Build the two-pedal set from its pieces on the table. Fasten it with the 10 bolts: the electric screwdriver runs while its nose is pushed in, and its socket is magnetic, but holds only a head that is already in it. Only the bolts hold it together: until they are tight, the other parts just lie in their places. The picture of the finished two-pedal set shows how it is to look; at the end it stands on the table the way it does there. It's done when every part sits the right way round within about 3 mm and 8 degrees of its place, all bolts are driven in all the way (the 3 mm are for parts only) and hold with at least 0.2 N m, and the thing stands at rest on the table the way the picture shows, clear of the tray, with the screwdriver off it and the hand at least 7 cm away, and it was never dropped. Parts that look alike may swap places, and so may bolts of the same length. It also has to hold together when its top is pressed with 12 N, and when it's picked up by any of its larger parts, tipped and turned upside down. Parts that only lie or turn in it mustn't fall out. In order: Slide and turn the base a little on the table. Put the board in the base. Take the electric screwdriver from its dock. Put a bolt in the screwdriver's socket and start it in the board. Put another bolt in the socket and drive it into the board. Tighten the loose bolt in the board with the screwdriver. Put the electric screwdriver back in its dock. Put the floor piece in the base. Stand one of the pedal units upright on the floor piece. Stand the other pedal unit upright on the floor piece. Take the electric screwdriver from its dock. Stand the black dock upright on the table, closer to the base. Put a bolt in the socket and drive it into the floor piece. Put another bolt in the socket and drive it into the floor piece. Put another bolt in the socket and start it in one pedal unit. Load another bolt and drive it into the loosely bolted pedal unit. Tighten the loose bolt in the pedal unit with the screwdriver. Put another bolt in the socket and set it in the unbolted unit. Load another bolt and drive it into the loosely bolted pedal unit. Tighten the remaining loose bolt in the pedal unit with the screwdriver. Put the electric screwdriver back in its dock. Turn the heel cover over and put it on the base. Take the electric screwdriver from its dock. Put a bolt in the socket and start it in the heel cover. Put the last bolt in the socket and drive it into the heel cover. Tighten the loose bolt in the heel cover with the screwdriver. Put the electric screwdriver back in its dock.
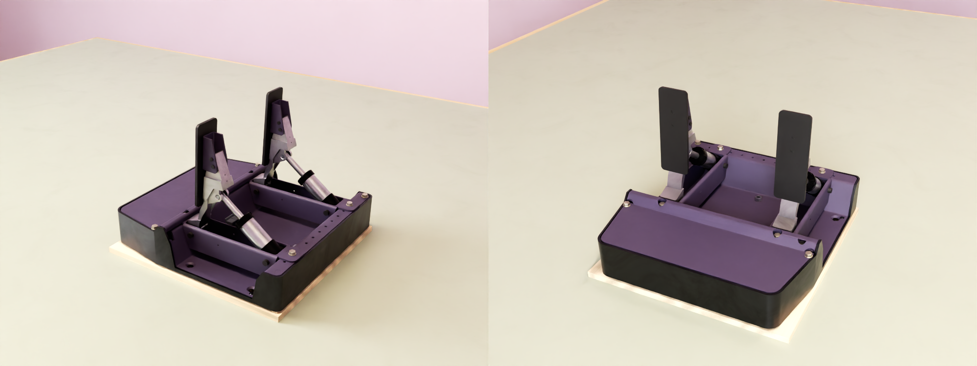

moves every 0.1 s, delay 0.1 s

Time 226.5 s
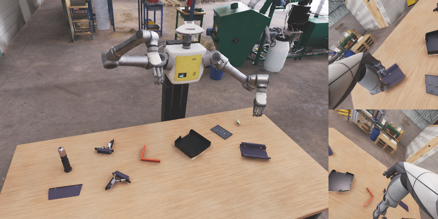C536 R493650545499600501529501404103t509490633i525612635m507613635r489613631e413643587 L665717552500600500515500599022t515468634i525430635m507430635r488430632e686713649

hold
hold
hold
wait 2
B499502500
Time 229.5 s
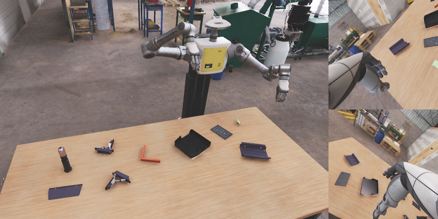C536 R554650594499600500528501404103t509490633i525612635m507613635r489613631e474642636 L726717600501600501515499599022t515468634i525430635m507430635r488430632e748713698

hold
hold
hold
hold
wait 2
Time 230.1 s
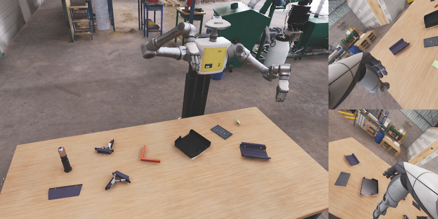C536 R554650593499600501528501404103t509490633i525612635m507613635r489613631e474643636 L726717600501600501515499599022t515468634i525430635m507430635r488430632e748713697

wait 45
Ri499500500m500495500r500499500
Ri496500500m499469495r499481501
Ri494500500m499443473r499449488
Ri493500499m500446455r500435456
Rm501470454r501455447
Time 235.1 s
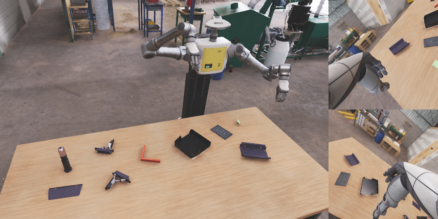C536 R554650593499600501528501404088t509490633i521612635m506577627r488587631e474643636 L726717600501600501515499599022t515468634i525430635m507430635r488430632e748713697

Rm501491477r502484460
Rm501497492
Rm500500496r501499493
Rr500501495
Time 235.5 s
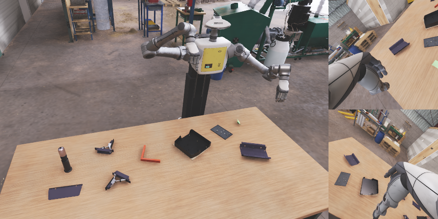C536 R554650593499600501528501404071t509490633i516608636m507547584r489543576e474643636 L726717600501600501515499599022t515468634i525430635m507430635r488430632e748713698

hold
hold
hold
R504501501501500498500
R511505501503499495500e503505494
